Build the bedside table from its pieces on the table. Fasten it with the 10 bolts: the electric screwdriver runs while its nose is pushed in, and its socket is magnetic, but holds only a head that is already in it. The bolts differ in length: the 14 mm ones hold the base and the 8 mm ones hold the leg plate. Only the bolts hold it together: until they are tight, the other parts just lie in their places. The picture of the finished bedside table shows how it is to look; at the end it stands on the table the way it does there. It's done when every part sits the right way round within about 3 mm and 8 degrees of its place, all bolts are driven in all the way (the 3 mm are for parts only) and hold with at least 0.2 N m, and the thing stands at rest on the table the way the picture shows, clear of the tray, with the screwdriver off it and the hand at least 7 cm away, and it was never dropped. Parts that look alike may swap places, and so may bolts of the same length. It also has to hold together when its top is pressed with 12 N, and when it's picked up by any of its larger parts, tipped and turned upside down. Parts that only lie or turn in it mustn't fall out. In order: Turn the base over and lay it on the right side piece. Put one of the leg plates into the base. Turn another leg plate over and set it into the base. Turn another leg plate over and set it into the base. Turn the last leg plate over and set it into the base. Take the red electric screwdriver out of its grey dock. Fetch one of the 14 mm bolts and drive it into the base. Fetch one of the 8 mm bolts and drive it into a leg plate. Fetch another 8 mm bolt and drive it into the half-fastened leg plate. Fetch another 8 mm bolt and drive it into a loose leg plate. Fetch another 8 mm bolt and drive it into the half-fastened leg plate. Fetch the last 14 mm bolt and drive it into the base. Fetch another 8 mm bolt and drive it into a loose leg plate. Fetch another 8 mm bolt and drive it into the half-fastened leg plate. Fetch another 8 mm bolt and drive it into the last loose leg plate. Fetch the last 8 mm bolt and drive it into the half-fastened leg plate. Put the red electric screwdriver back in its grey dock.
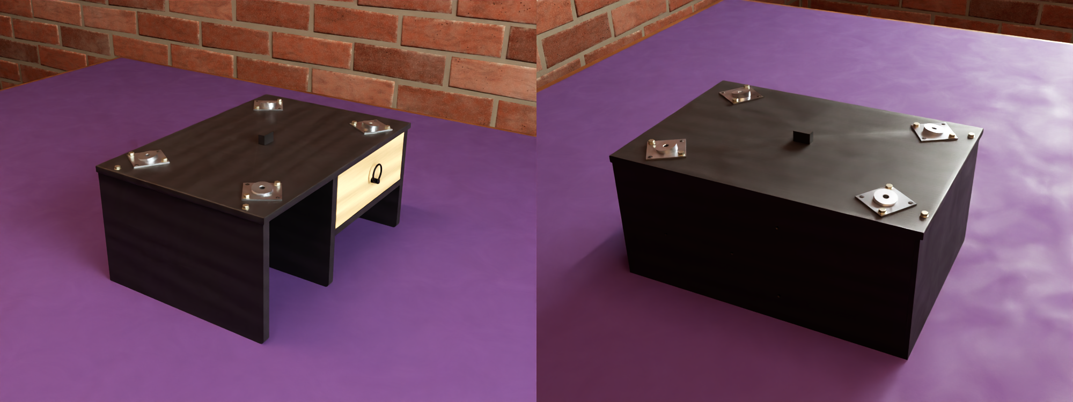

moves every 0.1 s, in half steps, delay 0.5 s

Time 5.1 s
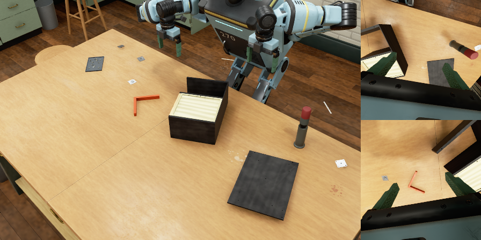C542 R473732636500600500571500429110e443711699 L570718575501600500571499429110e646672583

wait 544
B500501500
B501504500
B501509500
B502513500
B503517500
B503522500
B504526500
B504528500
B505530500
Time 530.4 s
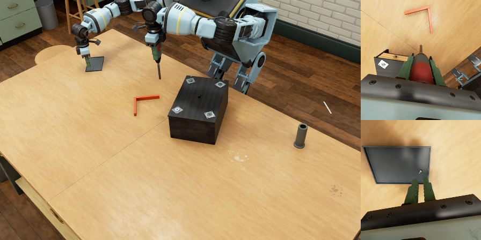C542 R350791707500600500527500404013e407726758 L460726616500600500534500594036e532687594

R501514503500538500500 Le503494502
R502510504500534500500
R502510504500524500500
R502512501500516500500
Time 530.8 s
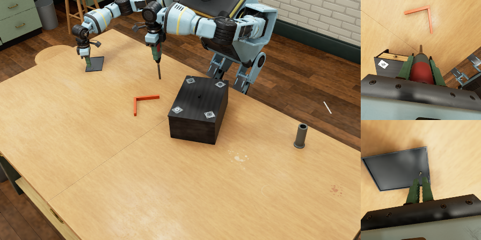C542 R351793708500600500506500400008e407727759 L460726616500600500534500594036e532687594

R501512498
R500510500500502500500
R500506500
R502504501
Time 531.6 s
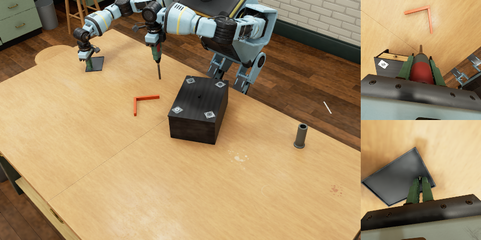C542 R351798708500600500477500403008e407728759 L460726616500600500534500594036e532686594

hold
hold
hold
hold
hold
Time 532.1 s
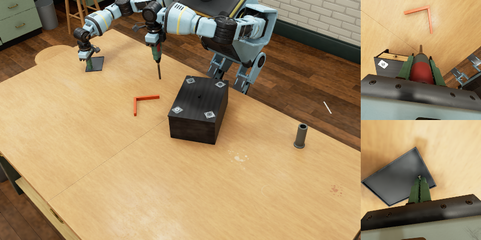C542 R351798709500600500477500403002e407728760 L460726616500600500534500594036e532686594

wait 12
R501502498
R501496498
R502486497
R511472493497502498500
R526462480492504493500
R542462464488506488500
R557466450486508485500
R572474441483510481500
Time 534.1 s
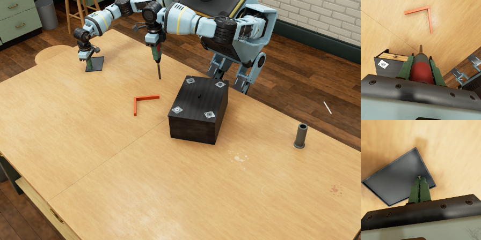C542 R351797708500600500477500403002e407727760 L460726616500600500534500594036e532686594

R578480435483512478500
R581488434484512476500
R582492432481510477500
R580494431481510477500e500506496
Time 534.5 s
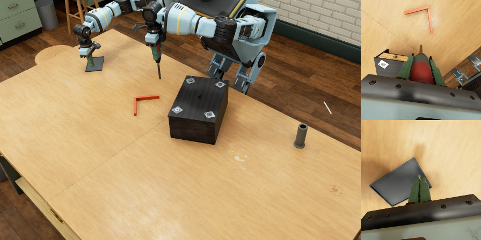C542 R358790702506600493474495404002e407725762 L460726616500600500534500594036e532686594

R579494430484512476500
R581496430484510476500
R583498431484510476500
R579494433484510476500
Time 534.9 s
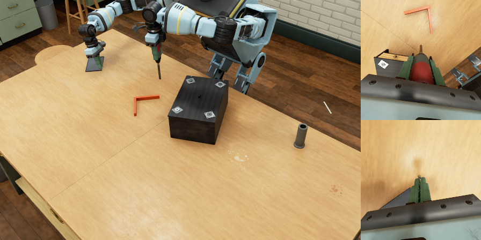C542 R376786688520596480464488407002e408727763 L460726616500600500534500594036e532686594

R578496435484510476500
R576498434485510475500
R575498433485508475500e501522475
R577496432485508475500
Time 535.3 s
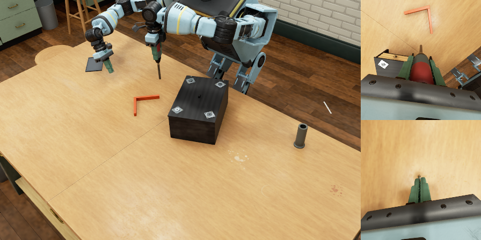C542 R394785673534588466454484413002e408730760 L460726616500600500534500594036e532686594

R578494435485508475500
R581492434485508475500
R583490431488508474500
R580488431488506474500
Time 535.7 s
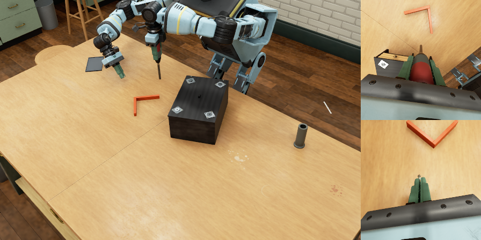C542 R411784658546575453445484418002e408735756 L460726616500600500534500594036e532686594

R578488435488506474500e512532460
R576486438486506473500
R573478439486506473500
R572472438488504474500
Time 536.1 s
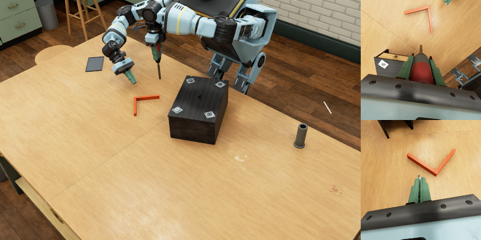C542 R429783643557560443437486423002e410742749 L460726616500600500534500594036e532686594

R564466443490504478500
R549462457492504482500
R532464473494502487500
R518476490497500493500
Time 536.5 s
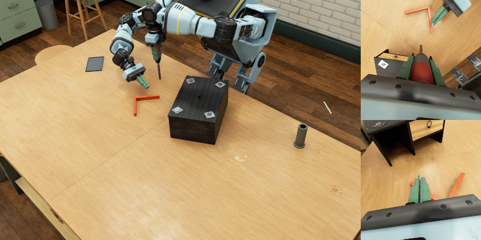C542 R446780628564541436432493427002e413751739 L460726616500600500534500594036e532686594

R508484498499500497500
hold
hold
hold
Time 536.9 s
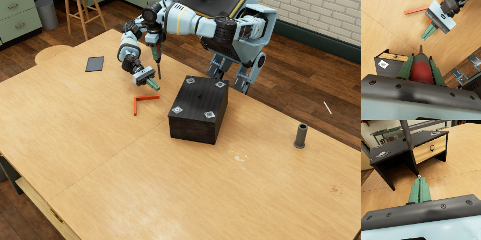C542 R458772617568526431429499430002e416755731 L460726616500600500534500594036e532686594

hold
hold
hold
hold
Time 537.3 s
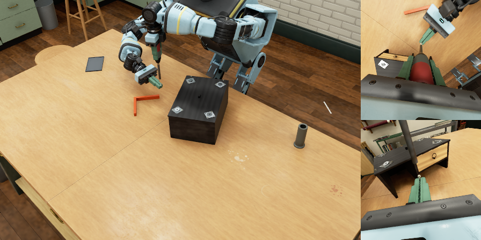C542 R460769616568524431429500430002e416754731 L460726616500600500534500594036e532686594

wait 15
L500506500
L502514501
L502522501
L502526501
L500524500
L499518502
R500498500 L500510500
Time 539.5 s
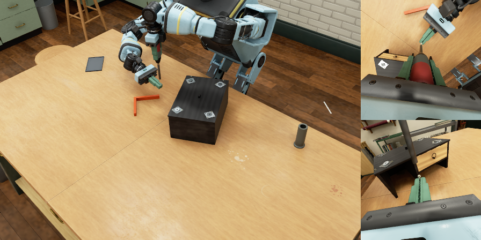C542 R460769616568524431429500430002e416754731 L460727616500600500534500594036e532687594

L500506500500498500500
L500502500500484500500
L500500500500466500500
L500500500500450500500
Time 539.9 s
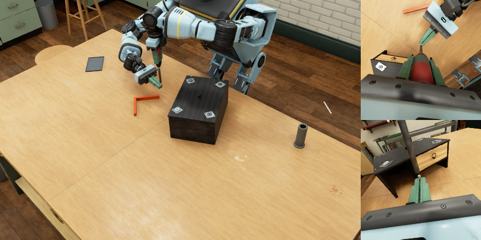C542 R460769616568524431429500430002e416754731 L460732616500600500534500594036e532689593

L499500502500436500500
L499498502500432500500
L499498502499432502500e504482505
L501498503499430502500
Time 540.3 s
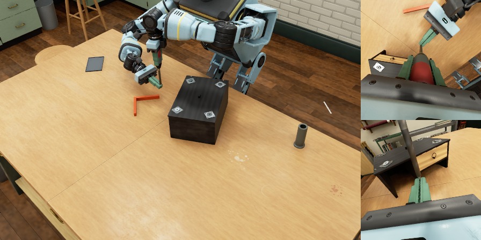C542 R460769616568525431429500430002e416754731 L460734616500600500526500597036e532689593

L501498503500430500500
L499498502500432500500
L499498502500430500500
L499498502500430500500
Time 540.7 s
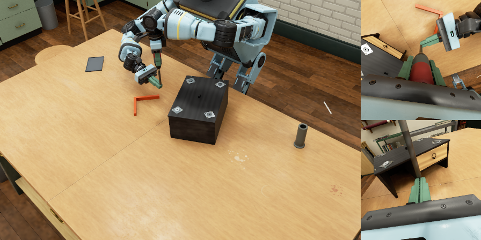C542 R460769616568524431429500430001e416754731 L460734616500600500478500598036e533687593

L499498502500430500500
L499498502500430500500
L500498500500432500500e502482508
L500500500500434500500
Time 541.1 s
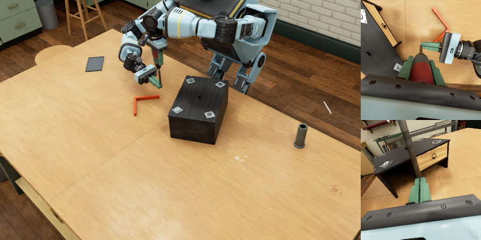C542 R460769616568524431429500430002e416754731 L460734617500600500432500573036e533685594

L499500502500438500500
L499500502500452500500
L498500499500468500500
L498500499500484500500
